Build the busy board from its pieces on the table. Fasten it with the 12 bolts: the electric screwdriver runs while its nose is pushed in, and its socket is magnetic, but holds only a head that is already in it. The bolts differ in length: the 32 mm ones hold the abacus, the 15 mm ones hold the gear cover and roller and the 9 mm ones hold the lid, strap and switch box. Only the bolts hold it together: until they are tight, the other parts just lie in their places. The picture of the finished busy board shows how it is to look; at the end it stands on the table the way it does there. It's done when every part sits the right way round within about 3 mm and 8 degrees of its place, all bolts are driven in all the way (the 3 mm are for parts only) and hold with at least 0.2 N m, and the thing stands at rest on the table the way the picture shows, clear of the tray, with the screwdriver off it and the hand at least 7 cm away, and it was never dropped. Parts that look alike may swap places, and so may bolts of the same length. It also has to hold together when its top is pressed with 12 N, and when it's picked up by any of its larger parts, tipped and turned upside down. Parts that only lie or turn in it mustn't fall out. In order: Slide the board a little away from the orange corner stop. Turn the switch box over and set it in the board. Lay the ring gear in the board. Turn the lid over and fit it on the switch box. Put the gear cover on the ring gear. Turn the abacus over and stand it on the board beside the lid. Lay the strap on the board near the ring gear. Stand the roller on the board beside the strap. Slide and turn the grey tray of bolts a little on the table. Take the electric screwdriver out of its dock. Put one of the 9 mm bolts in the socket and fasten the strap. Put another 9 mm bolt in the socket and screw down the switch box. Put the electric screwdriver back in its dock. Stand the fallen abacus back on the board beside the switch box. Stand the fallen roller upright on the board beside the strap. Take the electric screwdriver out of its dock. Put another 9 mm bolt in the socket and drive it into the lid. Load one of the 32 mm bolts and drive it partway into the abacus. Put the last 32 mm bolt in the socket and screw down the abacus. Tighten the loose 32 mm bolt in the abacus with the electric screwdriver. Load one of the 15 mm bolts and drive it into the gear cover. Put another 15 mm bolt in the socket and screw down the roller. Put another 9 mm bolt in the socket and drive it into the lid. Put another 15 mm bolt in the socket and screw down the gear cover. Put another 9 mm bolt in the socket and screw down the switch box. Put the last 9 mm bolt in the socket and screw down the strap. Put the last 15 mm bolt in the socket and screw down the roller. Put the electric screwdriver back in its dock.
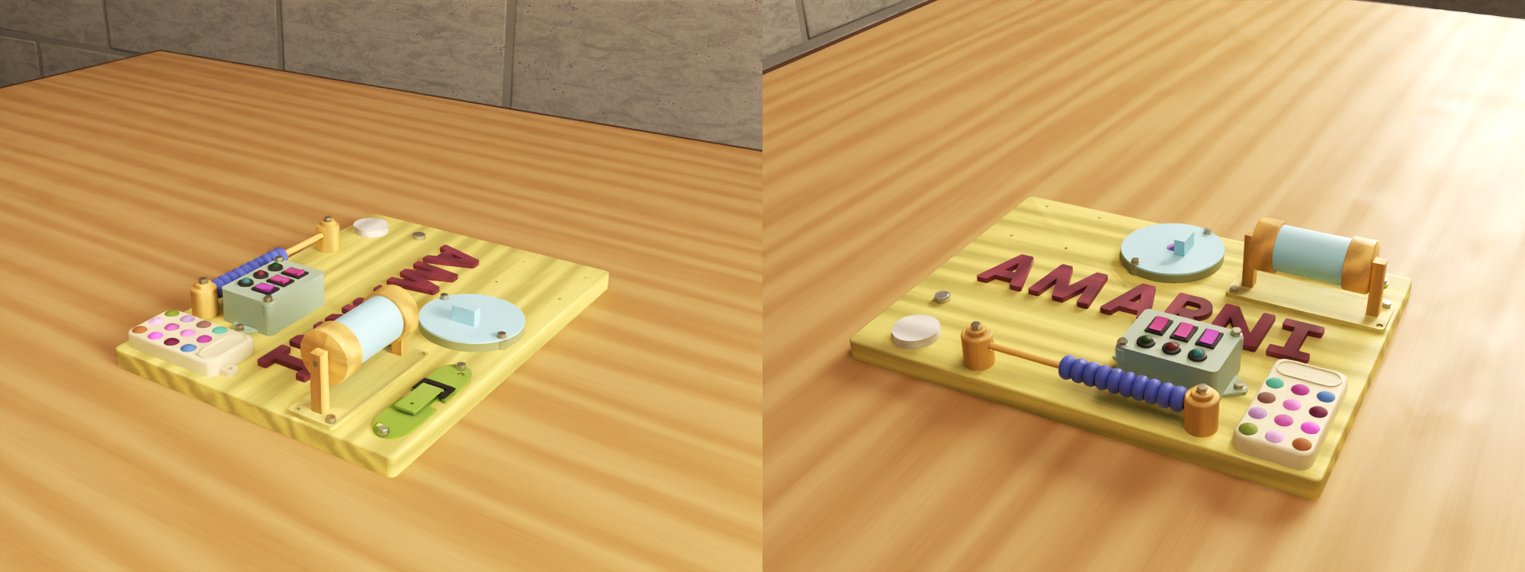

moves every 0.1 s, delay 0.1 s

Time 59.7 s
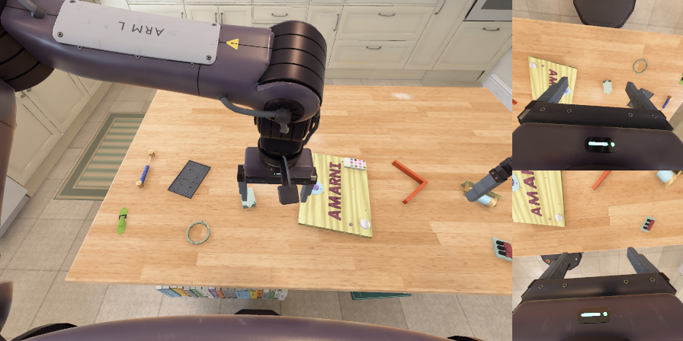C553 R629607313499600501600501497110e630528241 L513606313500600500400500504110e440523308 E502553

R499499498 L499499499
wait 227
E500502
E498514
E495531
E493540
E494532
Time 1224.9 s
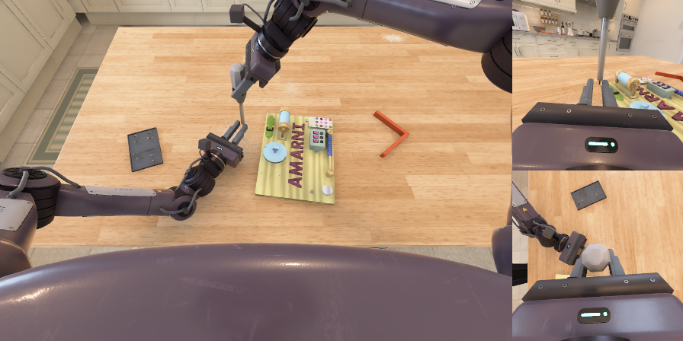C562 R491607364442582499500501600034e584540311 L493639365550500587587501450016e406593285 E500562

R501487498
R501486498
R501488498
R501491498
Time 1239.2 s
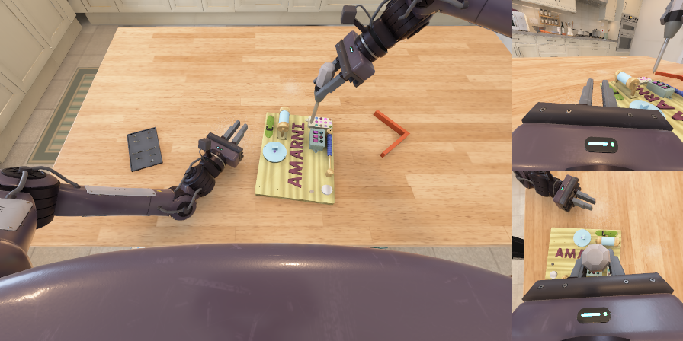C562 R544609367441581499500501600034e610538295 L493639365550500587587501450016e405592285 E500562

R502512499
R499508499
R499503499
R500500499
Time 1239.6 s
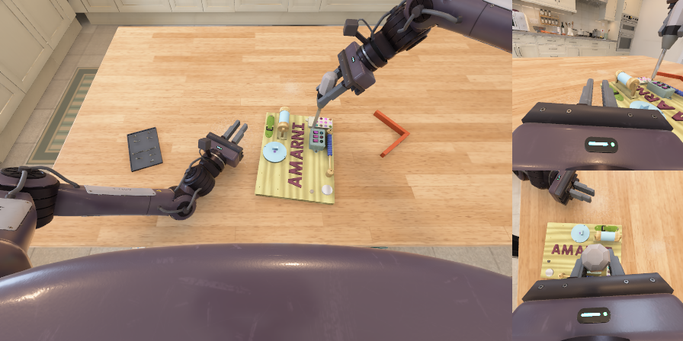C562 R546615367441581499500501600034e610541295 L493639365550500587587501450016e405592285 E500562

hold
hold
hold
hold
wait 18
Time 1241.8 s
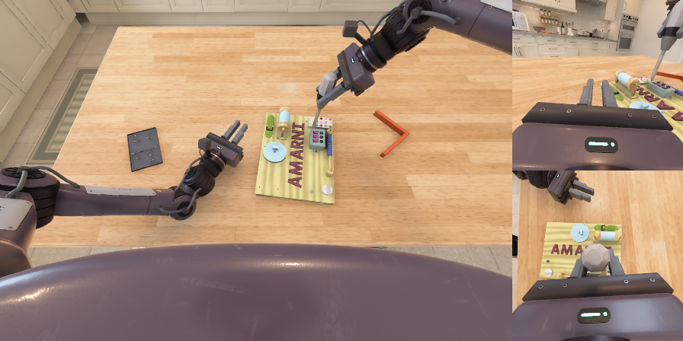C562 R546616367441581499500501600034e610541296 L493639365550500587587501450016e405592285 E500562

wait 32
R499499498
R499500498
R499501499
hold
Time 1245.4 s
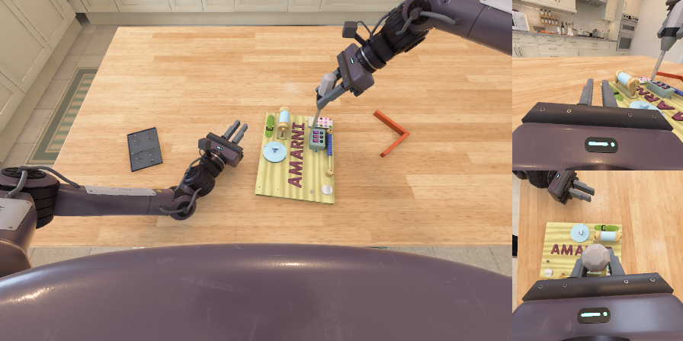C562 R546616367441581499500501600034e610541296 L493639365550500587587501450016e405592285 E500562

R500500499
hold
R500500499
R500500499
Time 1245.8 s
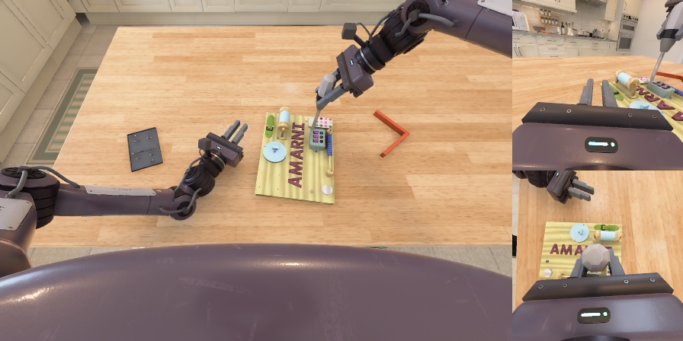C562 R546617367441581499500501600034e610542296 L493639365550500587587501450016e405592285 E500562

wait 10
R500497498
R500495498
hold
R499496500
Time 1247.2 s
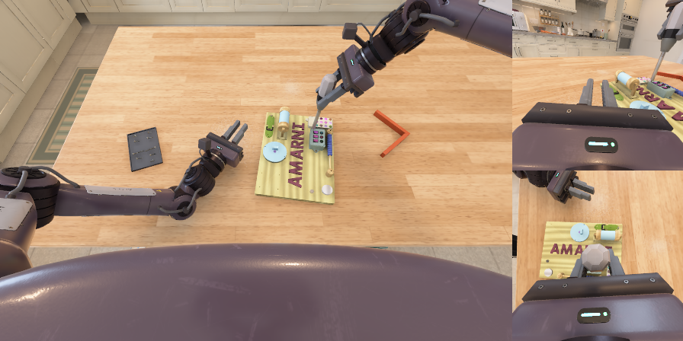C562 R546617367441581499500501600034e610541296 L493639365550500587587501450016e405592285 E500562

R499497501
R498498501
R498499500
R499500499
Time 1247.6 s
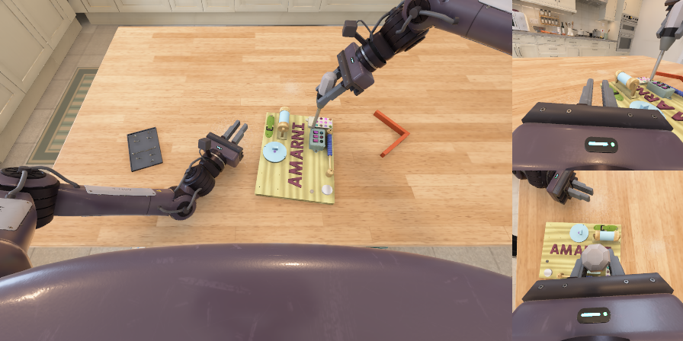C562 R546616368441581499500501600034e609541296 L493639365550500587587501450016e405592285 E500562

R500501499
R500501499
R499501499
R499501499
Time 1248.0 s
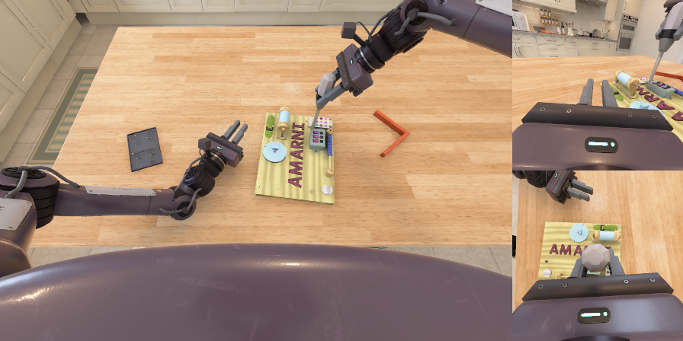C562 R546617368441581499500501600034e609542296 L493639365550500587587501450016e405592285 E500562

hold
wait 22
R499499499
R499497499
R499496499
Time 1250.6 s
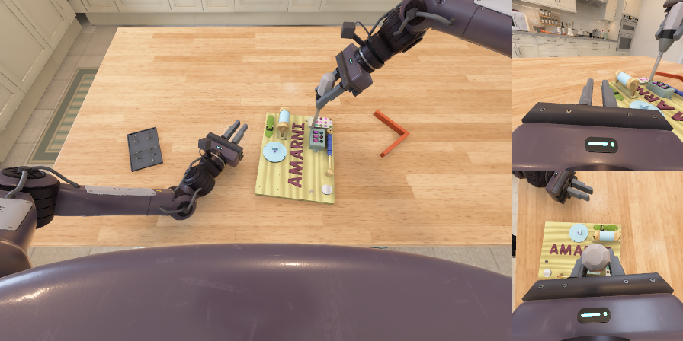C562 R546617368441581499500501600034e609542297 L493639365550500587587501450016e405592286 E500562

R500495499
hold
R499497498
R499499498
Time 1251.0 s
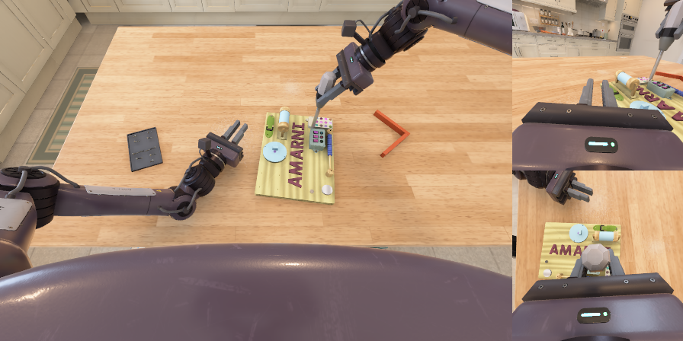C562 R546616368441581499500501600034e609541296 L493639365550500587587501450016e405592285 E500562

R499501499
R499501499
R499501498
hold
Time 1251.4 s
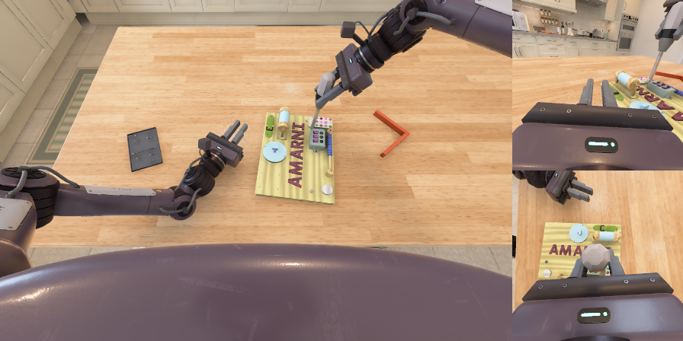C562 R546617368441581499500501600034e609542297 L493639365550500587587501450016e405592285 E500562

R500501498
R499502499
hold
hold
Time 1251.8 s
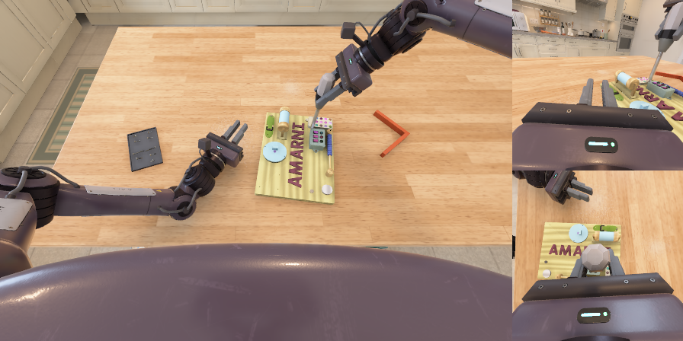C562 R545617368441581499500501600034e609542297 L493639365550500587587501450016e405592286 E500562

R500501498
hold
hold
hold
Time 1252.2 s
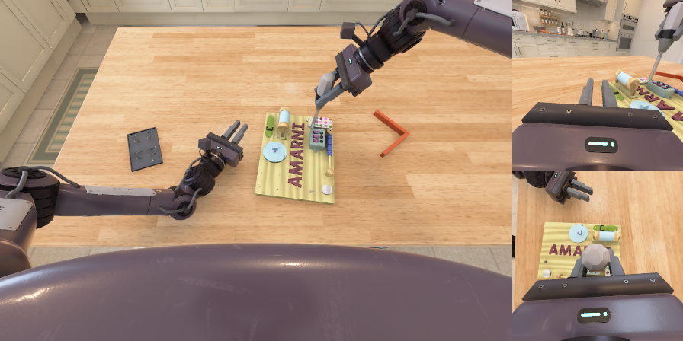C562 R546617368441581499500501600034e609542297 L493639365550500587587501450016e405592286 E500562

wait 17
R499499499
R499496499
hold
R500496499
R500497498
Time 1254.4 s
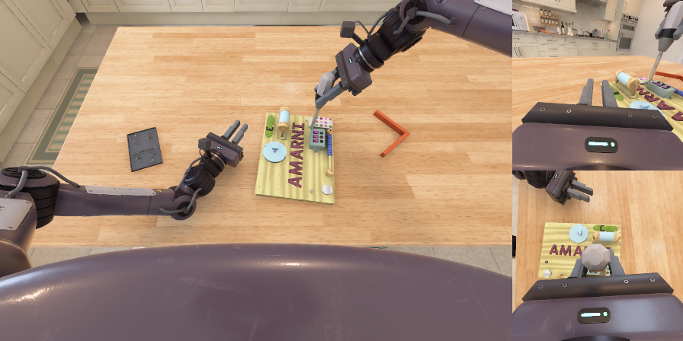C562 R545617368441581499500501600034e609542297 L493639365550500587587501450016e405592285 E500562

hold
R499499498
R499500498
R500500498
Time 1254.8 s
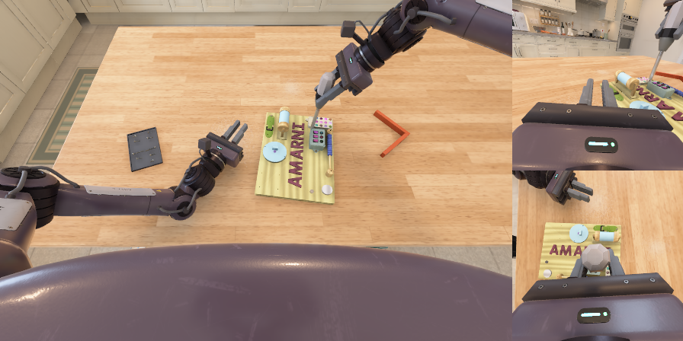C562 R545617368441581499500501600034e609542296 L493639365550500587587501450016e405592285 E500562

R500500498
R500501498
hold
hold
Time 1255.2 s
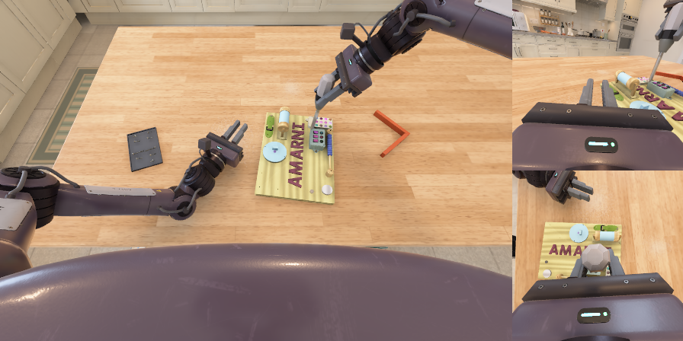C562 R545618368441581499500501600034e609542296 L493639365550500587587501450016e405592285 E500562

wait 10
R501499498
hold
hold
R500499498
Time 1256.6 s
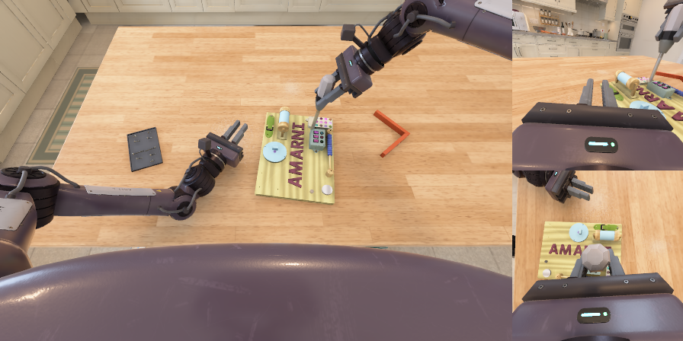C562 R546618368441581499500501600034e610542296 L493639365550500587587501450016e405592285 E500562

R500500498
R499500499
R499500499
hold
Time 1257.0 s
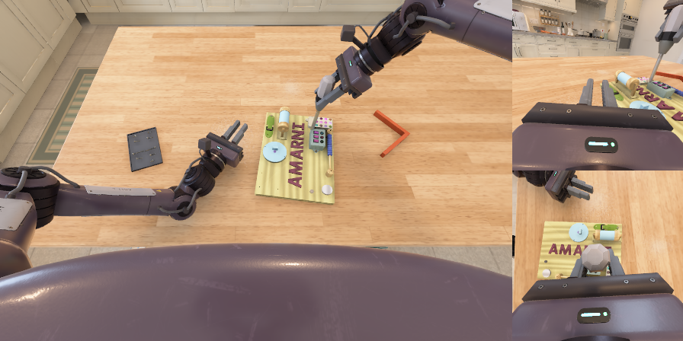C562 R546618368441581499500501600034e610542296 L493639365550500587587501450016e405592285 E500562

hold
hold
hold
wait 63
R500502498e497498503 L503500496498500501500
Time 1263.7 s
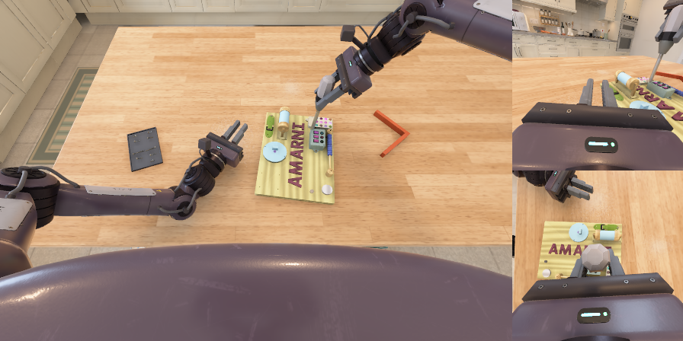C562 R546618368441581499500501600034e609542297 L493639365550500587587501450016e405592285 E500562

R501505498 L508501492496501503503
R501507498 L514503485492501505500
R501507498 L520505477488502508497
R501506498 L524504471484502510500
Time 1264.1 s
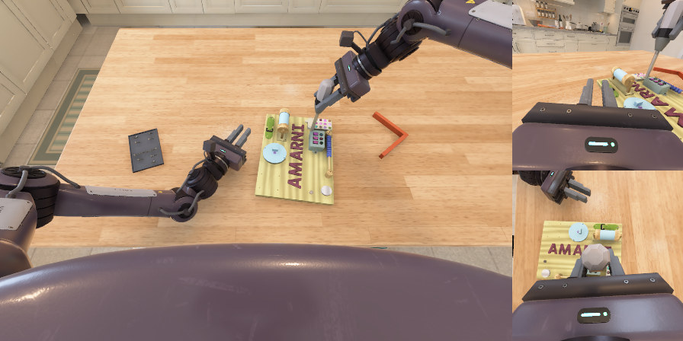C562 R546621368441581500500500600034e610544297 L496642362550508586586502450016e405592286 E500562

L526505468482502511492
L528505466481503512500
L528505466481503512496
L526506468482503511500
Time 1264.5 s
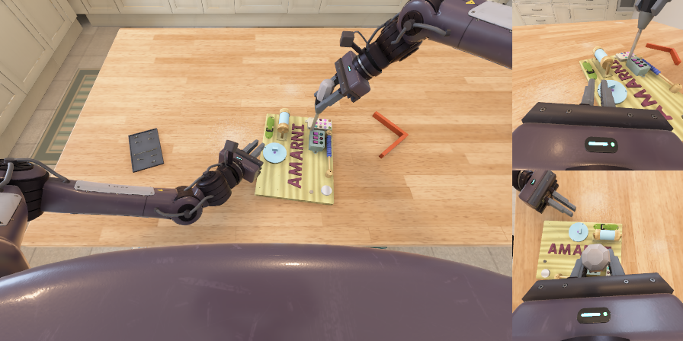C562 R546621368441580500500500600034e610544297 L508644349549538579584502446011e403588288 E500562

L524508471484503510500
L518509477488502508500
R500506498 L511510485492501505500
L505511492495501502500
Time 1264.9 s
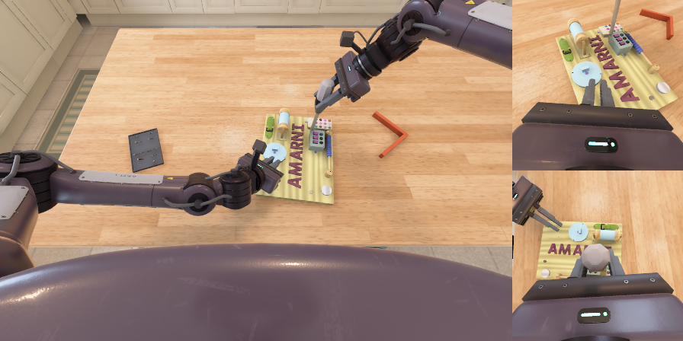C562 R546621368440580499500500600034e609544297 L518647337544561566582502443009e408589291 E500562

R500506498 L501512496
L500510498
L500506500
L500503501
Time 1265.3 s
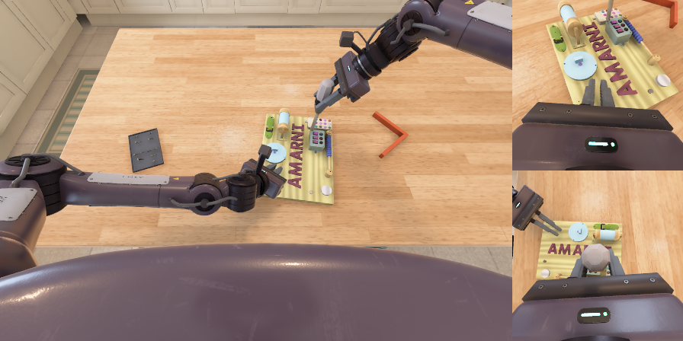C562 R546621368441581499500500600034e609544297 L519652335544565562582501442009e409591291 E500562

R501506497
hold
R500506498
hold
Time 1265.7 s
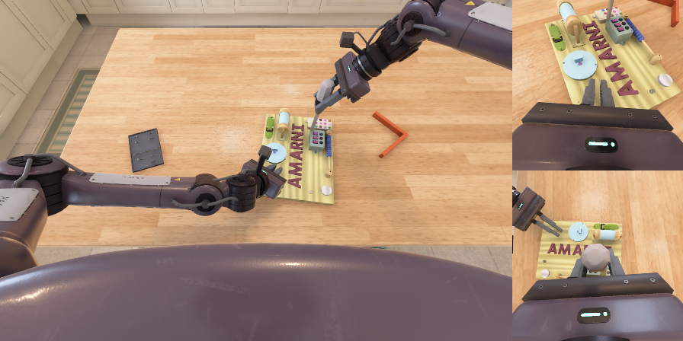C562 R546621368440580500500500600034e610544297 L520653335544565562582501442009e410591291 E500562

R500506498
hold
hold
hold
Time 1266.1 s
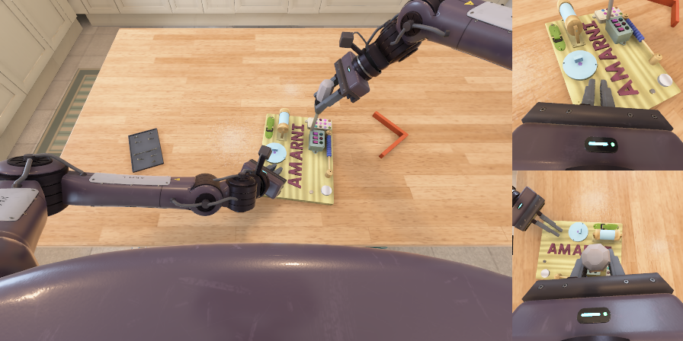C562 R546622368441580500500500600034e610544297 L520653335544565562582501442009e410591291 E500562

R500506498
hold
hold
hold
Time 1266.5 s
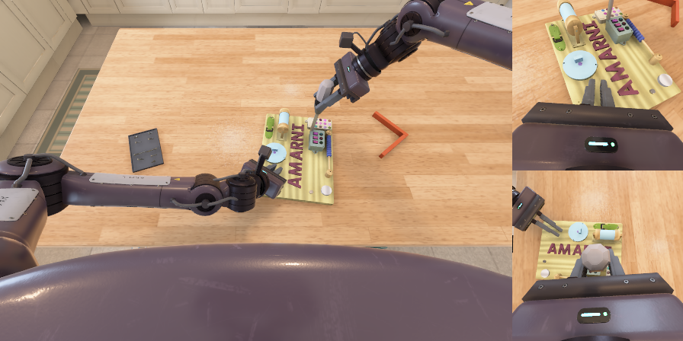C562 R546622368441581500500500600034e609544297 L520653335544565562582501442009e410591291 E500562

R501506498
hold
hold
R500506498
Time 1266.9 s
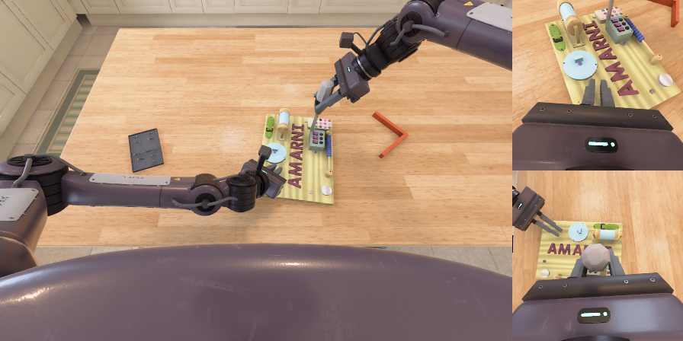C562 R546622368440580499500500600034e609544297 L520653335544565562582501442009e410591291 E500562

hold
R500506498
hold
hold
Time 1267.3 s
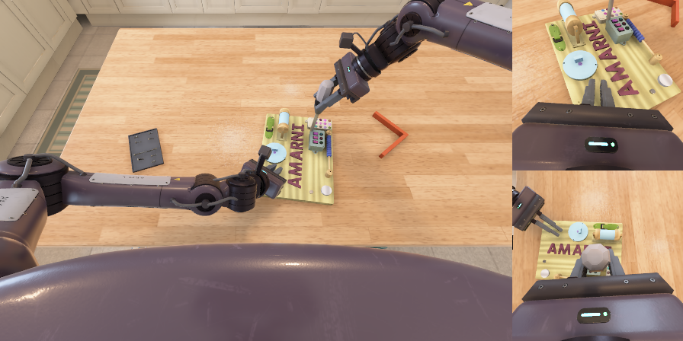C562 R546622368441580499500500600034e609544297 L520653335544565562582501442009e410591291 E500562

hold
hold
hold
R501506498
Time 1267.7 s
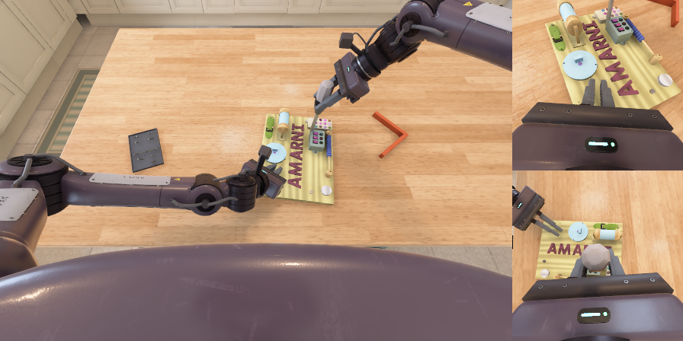C562 R546622368441581499499500600034e609544297 L520653335544565562582501442009e410591291 E500562

hold
hold
hold
R500506498
hold
